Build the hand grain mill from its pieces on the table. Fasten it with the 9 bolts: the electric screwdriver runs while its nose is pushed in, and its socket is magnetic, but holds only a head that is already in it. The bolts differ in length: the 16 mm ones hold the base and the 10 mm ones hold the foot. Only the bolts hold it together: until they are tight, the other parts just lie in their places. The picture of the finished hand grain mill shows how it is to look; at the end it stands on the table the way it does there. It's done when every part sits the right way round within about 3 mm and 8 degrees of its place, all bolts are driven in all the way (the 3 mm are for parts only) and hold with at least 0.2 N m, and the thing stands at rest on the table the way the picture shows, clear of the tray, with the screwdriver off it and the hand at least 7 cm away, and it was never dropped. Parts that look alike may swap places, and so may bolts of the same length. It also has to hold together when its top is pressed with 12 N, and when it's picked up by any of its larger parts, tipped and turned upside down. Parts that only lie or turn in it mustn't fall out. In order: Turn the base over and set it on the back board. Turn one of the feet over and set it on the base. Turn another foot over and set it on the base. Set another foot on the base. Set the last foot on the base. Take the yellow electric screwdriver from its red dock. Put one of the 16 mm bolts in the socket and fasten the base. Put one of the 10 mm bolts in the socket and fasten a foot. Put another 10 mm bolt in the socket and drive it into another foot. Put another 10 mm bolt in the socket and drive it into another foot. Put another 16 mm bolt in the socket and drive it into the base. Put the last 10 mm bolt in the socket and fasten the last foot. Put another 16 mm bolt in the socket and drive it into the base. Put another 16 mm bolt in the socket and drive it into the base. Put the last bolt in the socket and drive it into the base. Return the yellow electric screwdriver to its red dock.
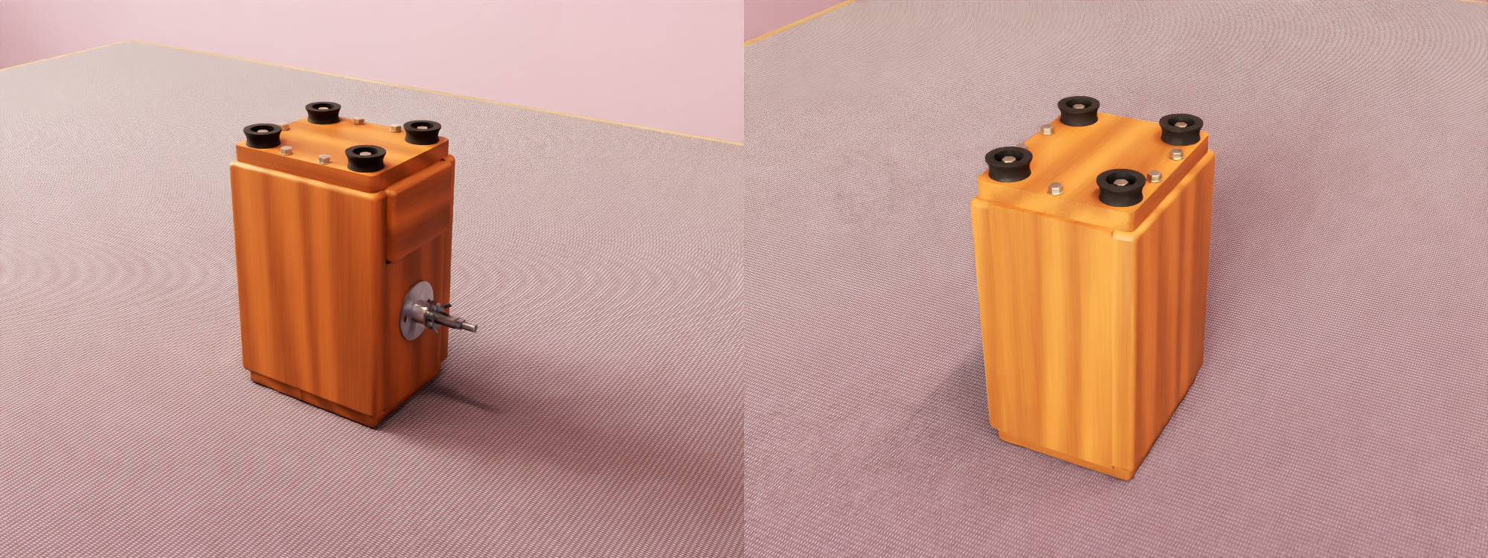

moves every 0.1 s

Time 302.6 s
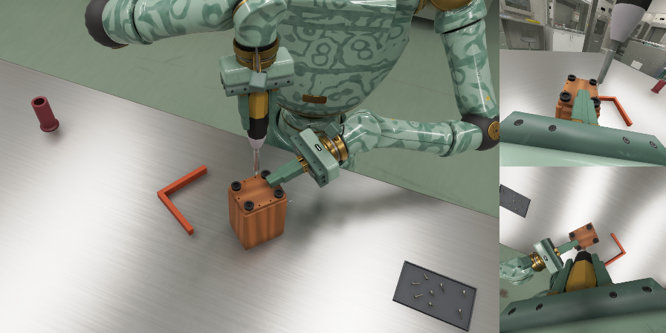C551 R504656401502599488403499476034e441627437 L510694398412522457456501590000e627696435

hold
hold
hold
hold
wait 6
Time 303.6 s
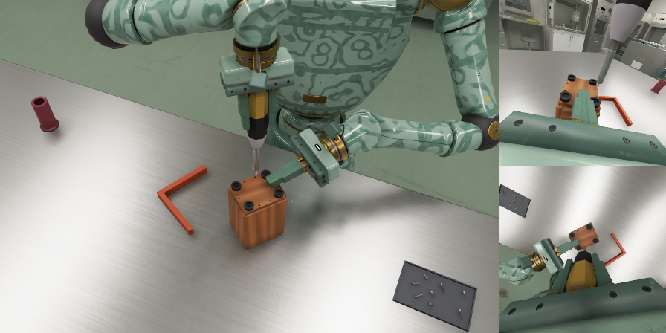C551 R504656401502599488403499476034e441627437 L510694398412522457456501590000e627696435

hold
hold
hold
hold
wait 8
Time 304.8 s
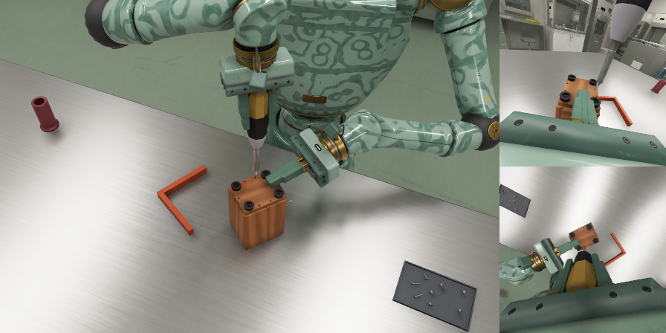C551 R504656401502599488403499476034e441627437 L510694398412522457456501590000e627696435

hold
hold
hold
hold
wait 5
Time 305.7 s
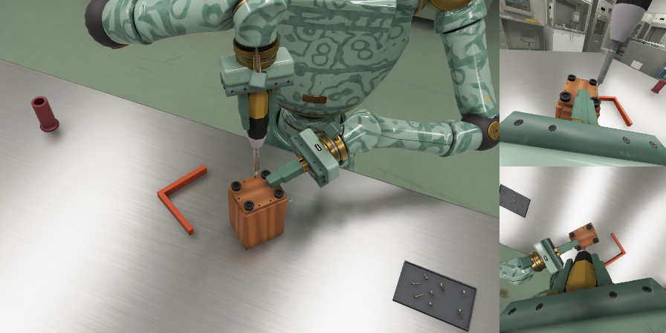C551 R504656401502599488403499476034e441627437 L510694398412522457456501590000e627696435

hold
hold
hold
hold
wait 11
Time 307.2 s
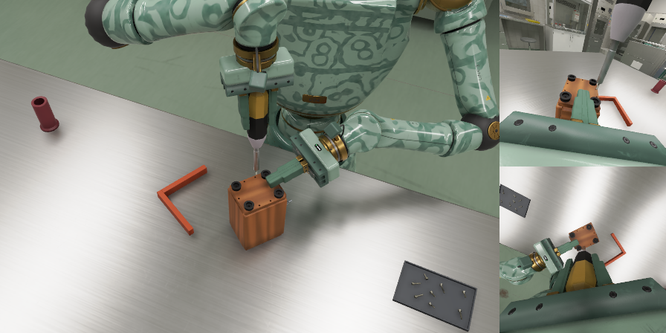C551 R504656401502599488403499476034e441627437 L510694398412522457456501590000e627696435

hold
hold
hold
hold
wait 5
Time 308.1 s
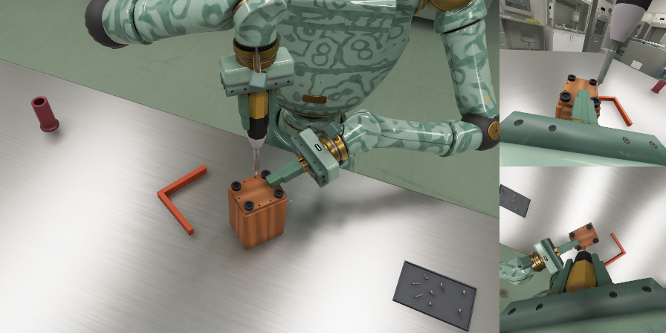C551 R504656401502599488403499476034e441627437 L510694398412522457456501590000e627696435

R499501501
R498503503
R498506502
R499508501
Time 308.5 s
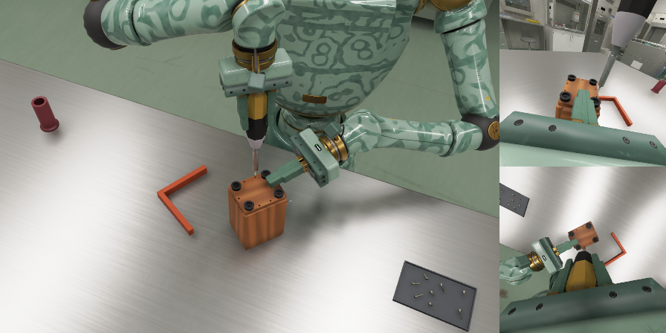C551 R504657402502599488403499476034e440628438 L510694398412522457456501590000e627696435

R500507500
R500505499
R500503499
R500503499
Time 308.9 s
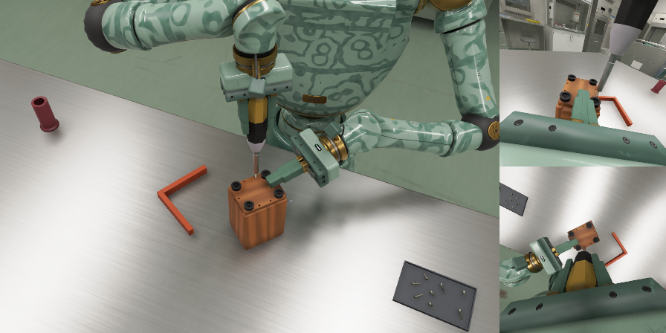C551 R504660403502599488403499476034e440629438 L510694398412522457456501590000e627696435

R499502499
R499502499
hold
hold
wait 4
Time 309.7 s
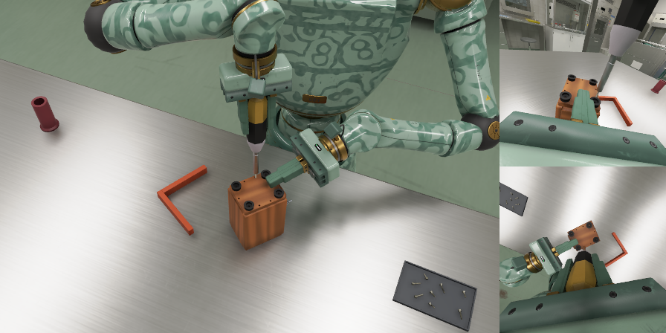C551 R504660403502599488403499476034e439630438 L510694398412522457456501590000e627696435

hold
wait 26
R499501499
R499500499
hold
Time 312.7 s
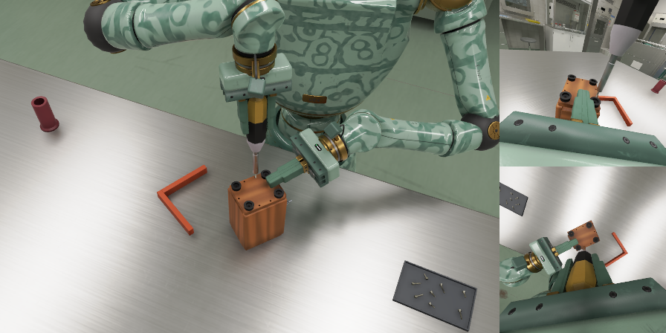C551 R504660403502599488403499476034e439630438 L510694398412522457456501590000e627696435

R499500499
R499499499
hold
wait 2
R499500499
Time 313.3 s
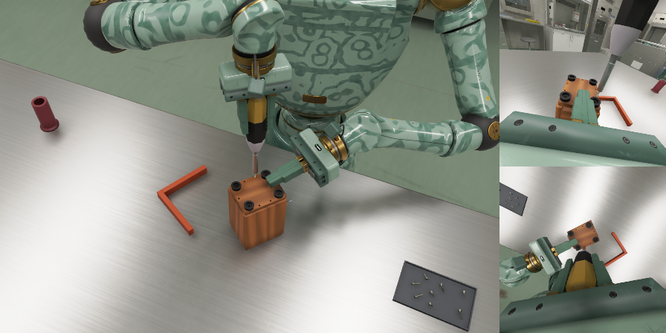C551 R504660403502599488403499476034e439629438 L510694398412522457456501590000e627696435

hold
R500501499
hold
R500501498
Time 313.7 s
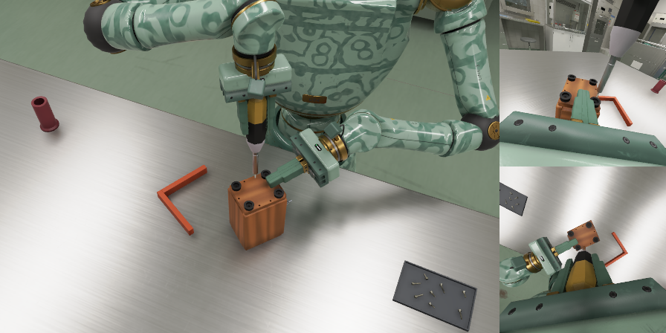C551 R504660403502599488403499476034e439630438 L510694398412522457456501590000e627696435

hold
R499500499
hold
hold
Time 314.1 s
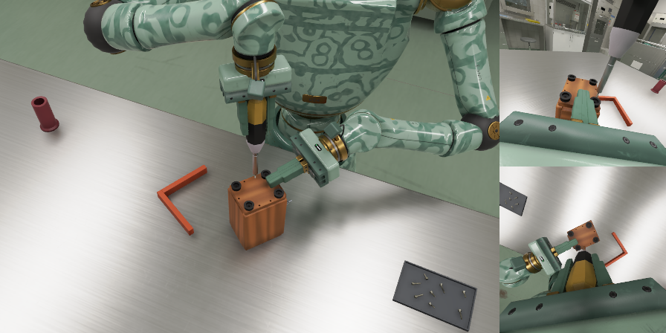C551 R504661403502599488403499476034e439630438 L510694398412522457456501590000e627696435

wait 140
R500500499
R500502499
R500504499
R499504499
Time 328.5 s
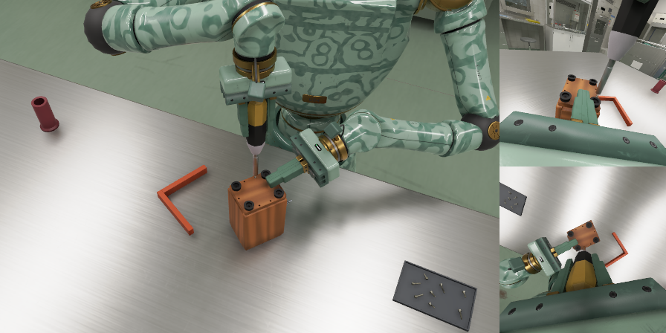C551 R504662403502599488403499476034e439631438 L510694398412522457456501590000e627696435

R499504499
R499504499
R499504499
R499505499e501507499
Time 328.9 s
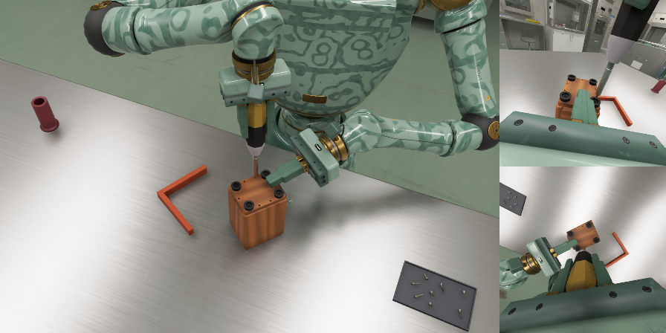C551 R504663403503599488403500476034e439632438 L510694398412522457456501590000e627696435

R499505498
R500505498
hold
hold
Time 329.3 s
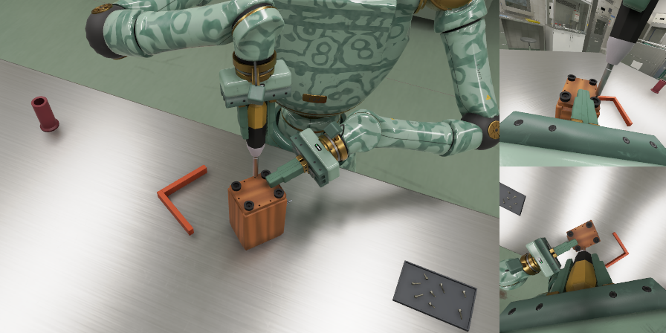C551 R504663403502599488403499476034e439633437 L510694398412522457456501590000e627696435

hold
R499504499
hold
hold
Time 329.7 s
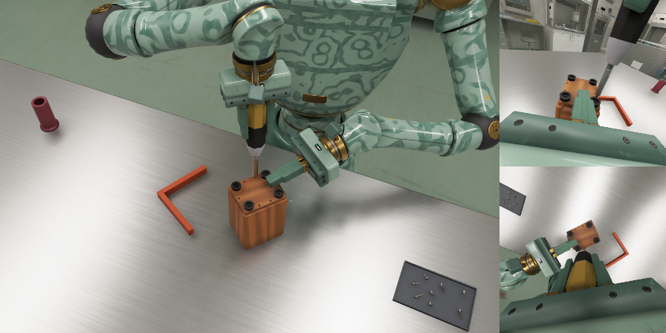C551 R504663403502599488403499476034e439633438 L510694398412522457456501590000e627696435

hold
R500504498
hold
hold
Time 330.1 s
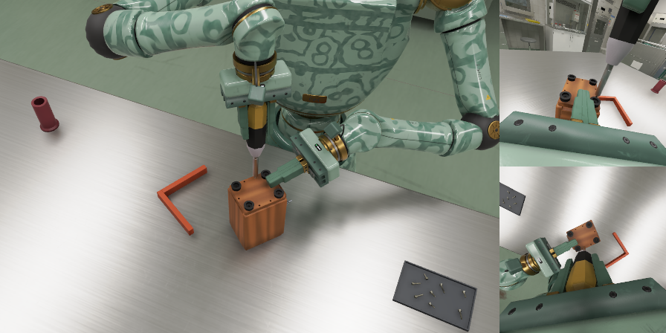C551 R504663403502599488403499476034e439633437 L510694398412522457456501590000e627696435

R499504499
R499505499
hold
hold
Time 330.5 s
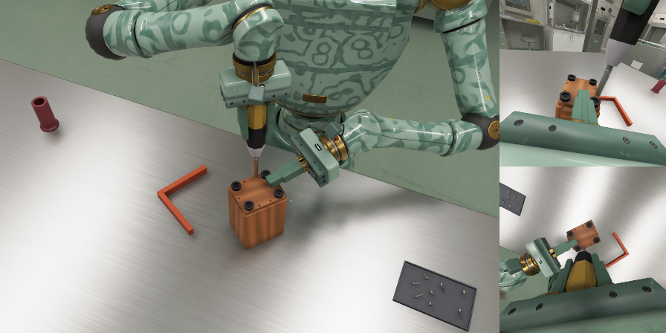C551 R504664403502599488403499476034e439633438 L510694398412522457456501590000e627696435

hold
hold
hold
hold
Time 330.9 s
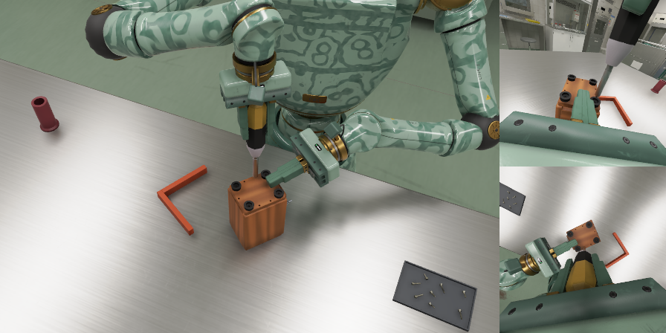C551 R504664403502599488403499476034e439633438 L510694398412522457456501590000e627696435

R499504498
hold
hold
R500504499
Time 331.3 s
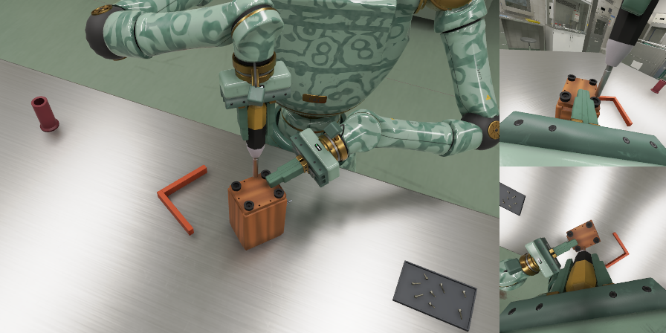C551 R504664403502599488403499476034e439634438 L510694398412522457456501590000e627696435

hold
hold
R499504498
hold
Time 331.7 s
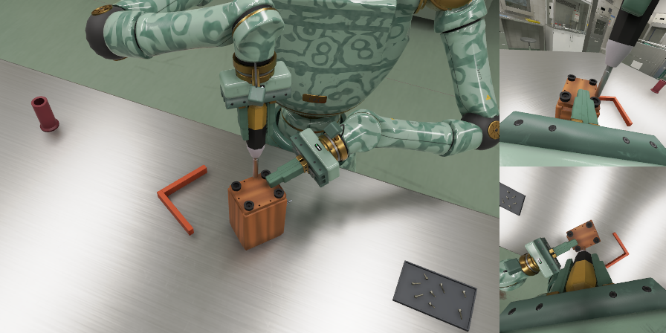C551 R504664403502599488403499476034e439634437 L510694398412522457456501590000e627696435

hold
R500504498
hold
R499504498
